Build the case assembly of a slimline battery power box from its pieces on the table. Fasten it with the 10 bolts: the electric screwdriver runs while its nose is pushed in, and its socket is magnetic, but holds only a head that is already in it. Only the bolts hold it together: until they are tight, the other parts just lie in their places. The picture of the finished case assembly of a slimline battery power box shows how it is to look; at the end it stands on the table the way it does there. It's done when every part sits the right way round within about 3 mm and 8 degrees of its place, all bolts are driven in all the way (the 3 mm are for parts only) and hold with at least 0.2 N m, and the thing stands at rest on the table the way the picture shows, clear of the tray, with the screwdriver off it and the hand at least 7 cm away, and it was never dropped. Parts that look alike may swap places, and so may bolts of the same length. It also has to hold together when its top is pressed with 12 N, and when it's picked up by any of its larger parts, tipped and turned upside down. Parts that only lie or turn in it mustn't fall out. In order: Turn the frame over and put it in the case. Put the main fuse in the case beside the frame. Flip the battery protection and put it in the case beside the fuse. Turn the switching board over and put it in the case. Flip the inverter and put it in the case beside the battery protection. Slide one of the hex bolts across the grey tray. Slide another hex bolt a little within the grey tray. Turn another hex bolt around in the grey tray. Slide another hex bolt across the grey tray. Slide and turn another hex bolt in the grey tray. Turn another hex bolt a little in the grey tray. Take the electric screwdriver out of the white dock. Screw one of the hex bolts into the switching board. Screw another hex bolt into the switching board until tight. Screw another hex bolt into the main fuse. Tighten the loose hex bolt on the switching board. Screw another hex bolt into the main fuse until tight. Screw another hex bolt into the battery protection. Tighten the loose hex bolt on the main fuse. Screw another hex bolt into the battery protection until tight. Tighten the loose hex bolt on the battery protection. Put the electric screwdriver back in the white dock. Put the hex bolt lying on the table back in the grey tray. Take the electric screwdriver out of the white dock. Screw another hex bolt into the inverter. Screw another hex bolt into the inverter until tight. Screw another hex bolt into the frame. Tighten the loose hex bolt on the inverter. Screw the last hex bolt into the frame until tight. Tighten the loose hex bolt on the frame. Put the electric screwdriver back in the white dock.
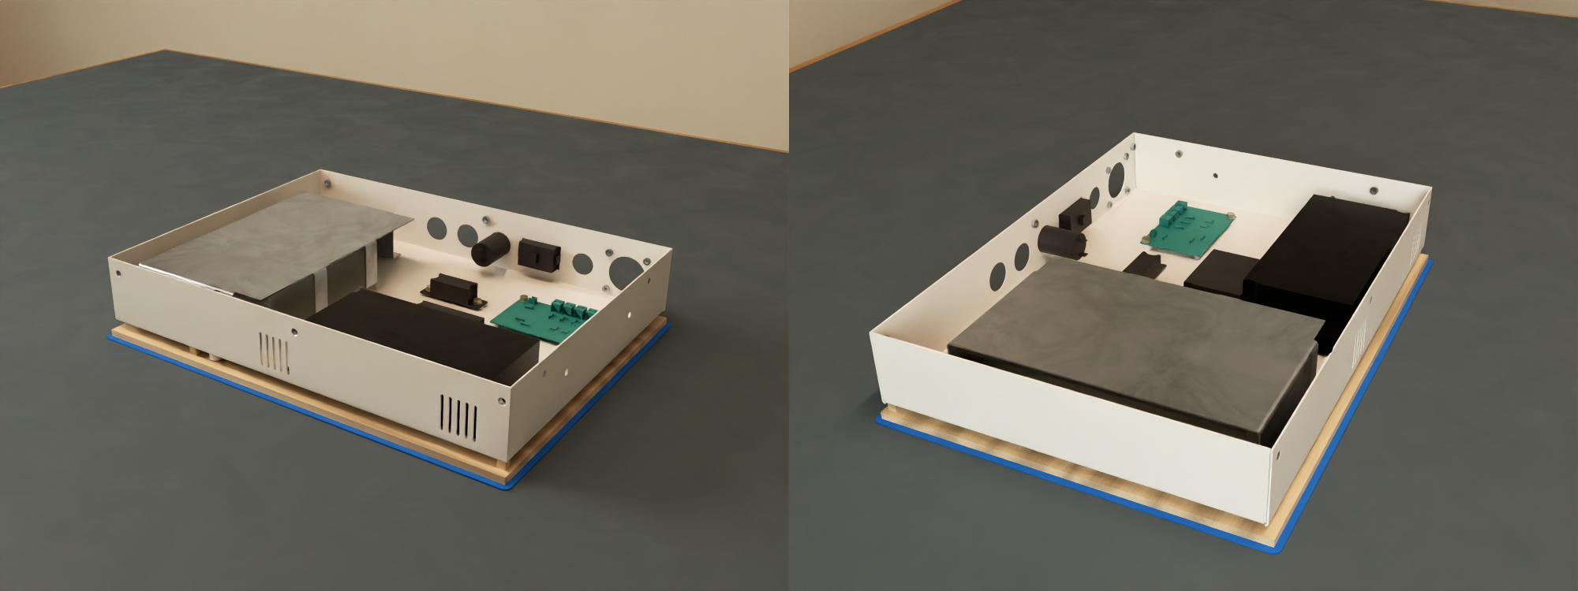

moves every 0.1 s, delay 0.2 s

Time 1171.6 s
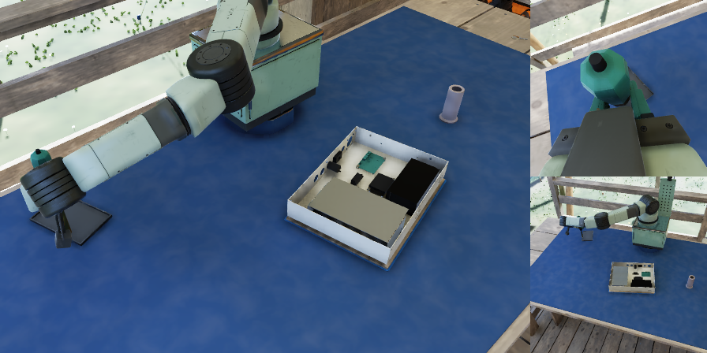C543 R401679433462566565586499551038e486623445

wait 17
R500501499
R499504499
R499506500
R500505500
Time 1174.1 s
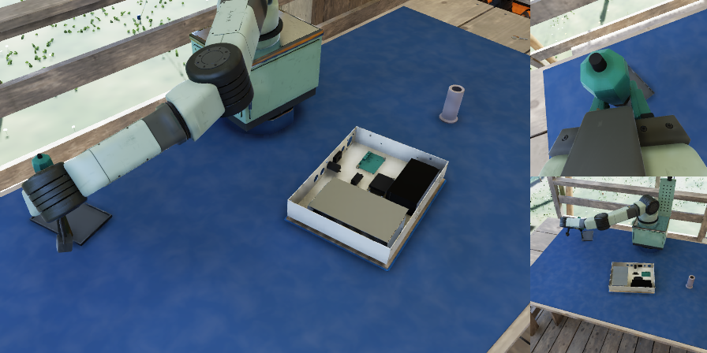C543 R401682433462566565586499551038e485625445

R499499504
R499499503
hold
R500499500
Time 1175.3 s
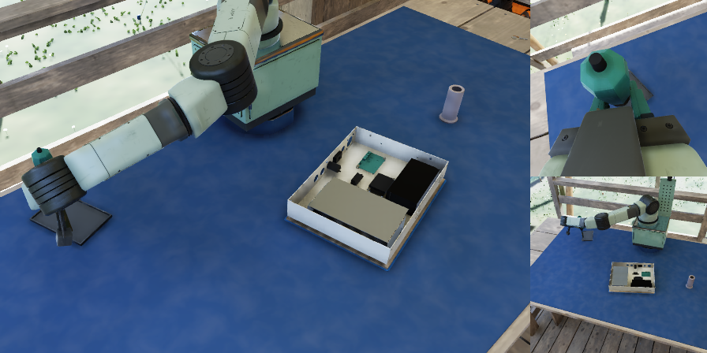C543 R401680434462566565586499551038e487623445

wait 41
R499497502498502499500
R498495506495504497500
R497495510491508496500
R498497511488510495500
R498497513487511495500
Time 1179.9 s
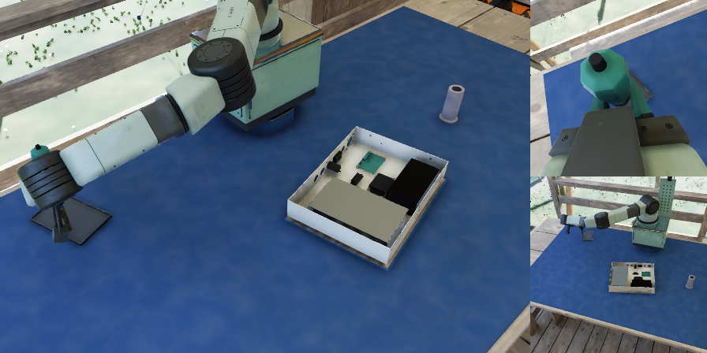C543 R401679436467570563588499547038e485619445

R499498513486511495500
R499499514486512496500
R500500515486512496500
R501501515486512497500
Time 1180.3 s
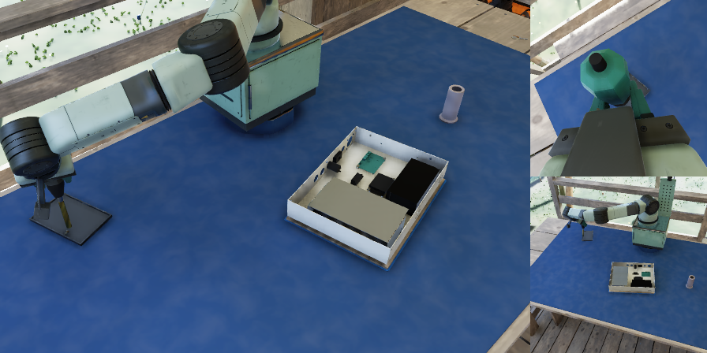C543 R400678442482584551595501532038e482610445

R502502516486511497500
R504504516486511498500
R504506516486512499500
R506507514486512499500
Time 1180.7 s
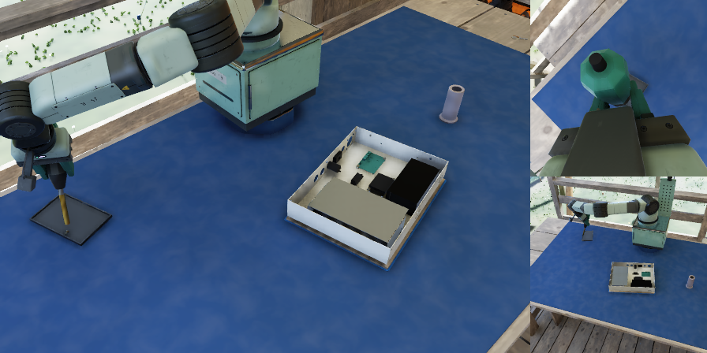C543 R401680449494594534599501515038e480600447

R507508514485512500500
R507510513485511501500
R508511512485511501500e497486504
R509512510486512502500
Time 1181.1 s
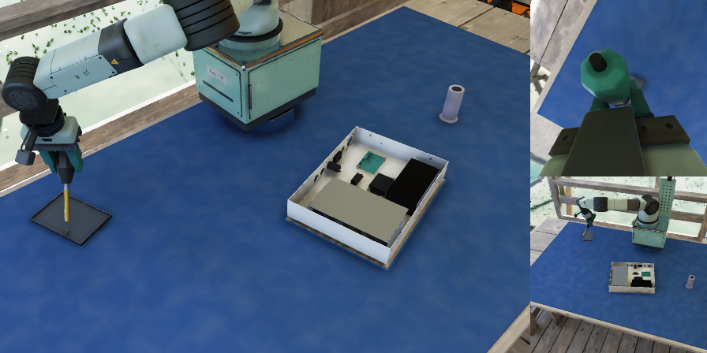C543 R403684455498599514600502497038e479592449

R509513508486512503500
R510515506486511503500
R511515505486511503500
R512516504486511504500
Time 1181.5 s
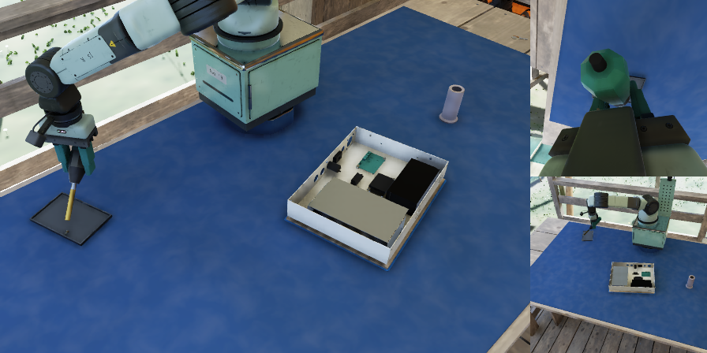C543 R407690459496600492598503479038e477588450

R511515503487511504500
R509514502489509504500
R506511501492507504500
R504511500495505503500
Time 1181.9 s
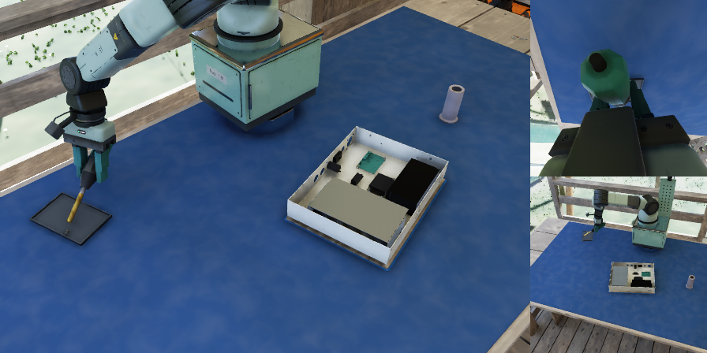C543 R411697460487596474593502463038e476588451

R503510500497503501500
R502506500
hold
hold
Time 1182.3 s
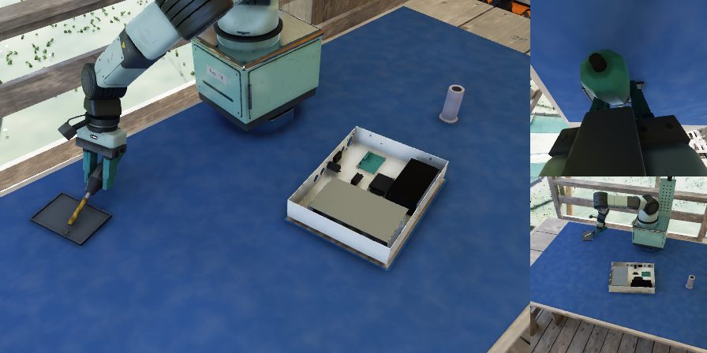C543 R413702460482593468590503457038e476592450

hold
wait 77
R502500499500503500500
R506500497500507501500
R508500494500508501500
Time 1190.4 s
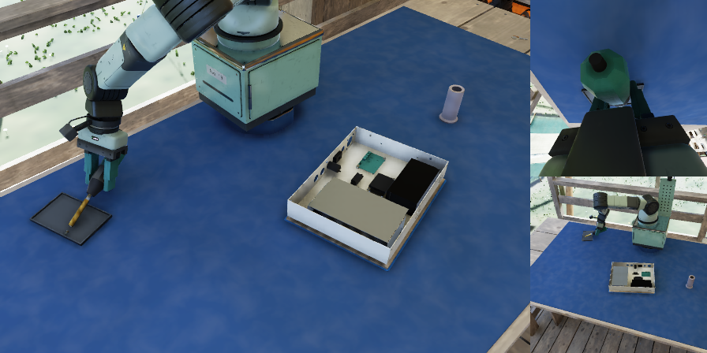C543 R413702460482593468590503457038e476592449

R507499494501508501500
R504500495501506500500
R501501496
R499501497
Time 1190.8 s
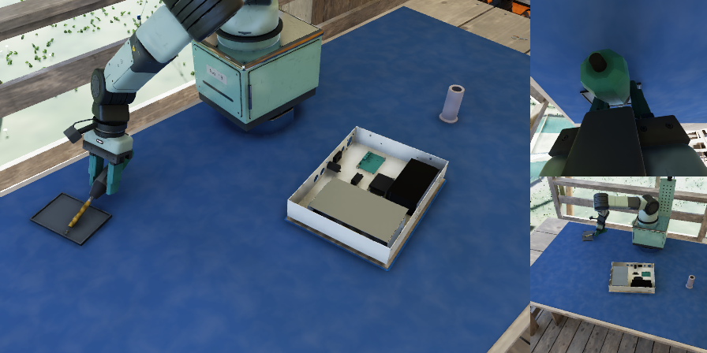C543 R416702458477593471585504447038e482590449

R498501497
R498500497
R499500498
R499500499
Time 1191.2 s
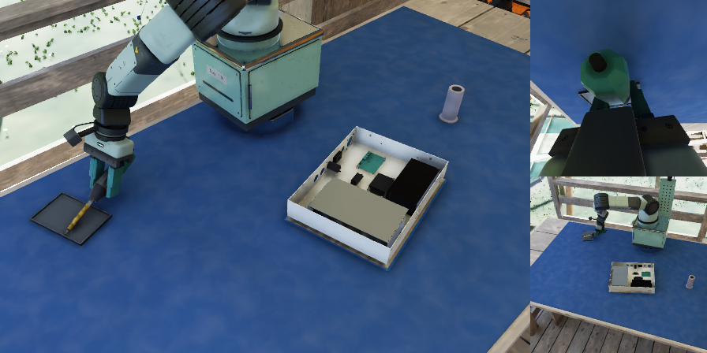C543 R415703456477593471584504446038e481591449

R498500498
hold
hold
R500500500500500500500
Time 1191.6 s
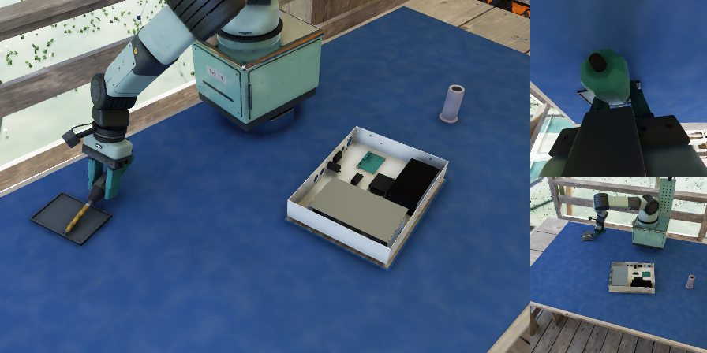C543 R415703456477593471584504446038e481591449

R502499502
R504497505
R506494509
R504494507
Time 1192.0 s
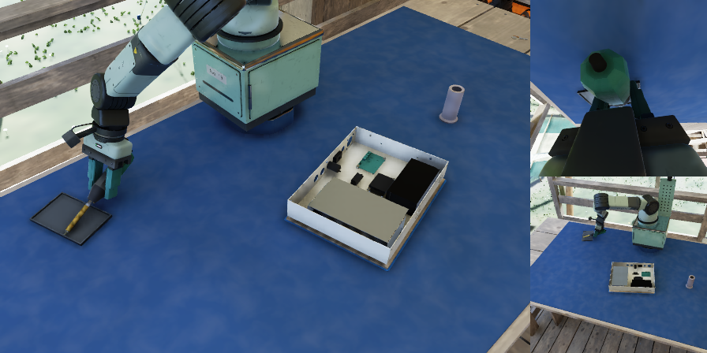C543 R415703456477593471584504446038e481590449

hold
hold
hold
hold
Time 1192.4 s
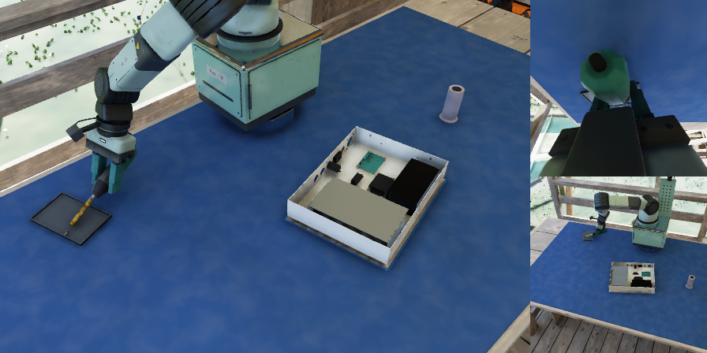C543 R417701458477593471584504446038e482589449

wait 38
R500499500502499503500
R499500499505497507500
R498501498506496509500
R497500498506496509500
R498501498504497506500
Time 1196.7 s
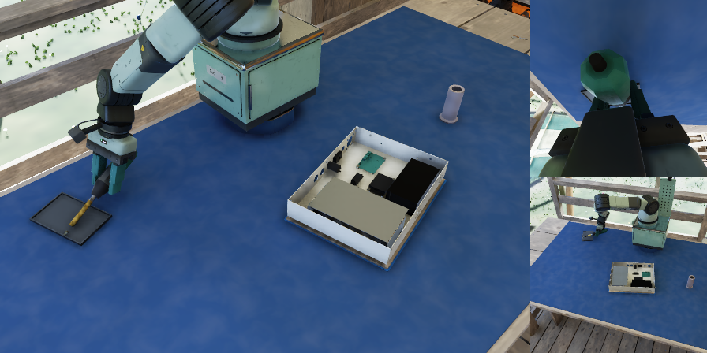C543 R416702458472593475585512449038e488592448

R498502497
R498502498
R498501498
R498500498
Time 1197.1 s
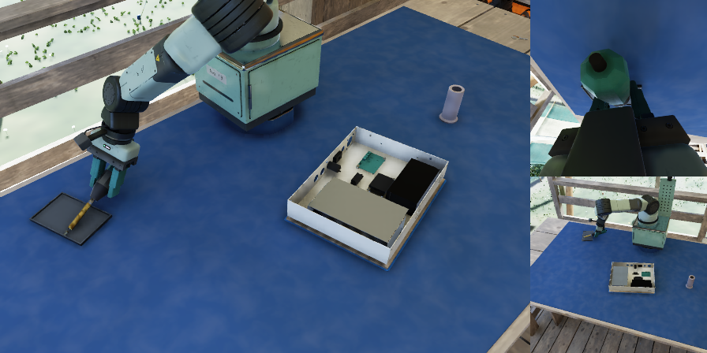C543 R415703457466591478586520453038e491595447

R498500497
hold
hold
R502500502
